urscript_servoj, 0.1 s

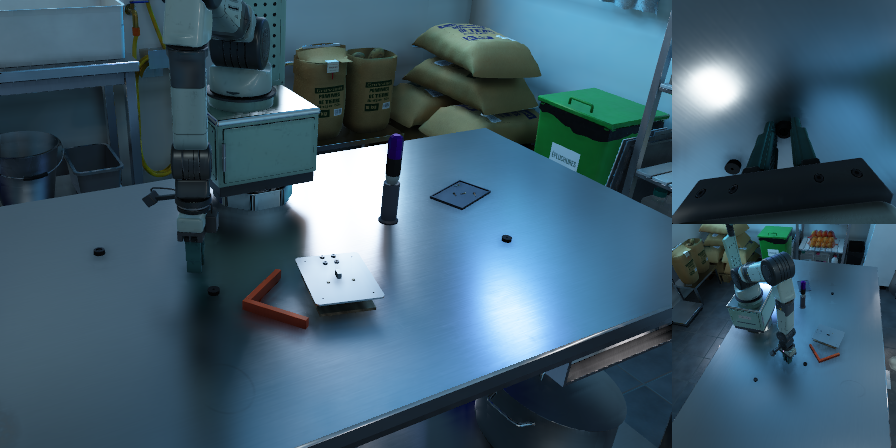R joints 38 55 -1 126 -16 -1 -82, 278 -250 12, 0 -1 -100, -86 50 -1, 22. Camera 1450 -645 749, -75 47 -46, 50 86 6
servoj([0.6576, 0.9564, -0.0096, 2.1990, -0.2800, -0.0191, -1.4269])
rq_move(196)

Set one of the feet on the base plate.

servoj([0.6606, 0.9316, -0.0048, 2.2102, -0.2817, -0.0050, -1.4255])
rq_move(211)
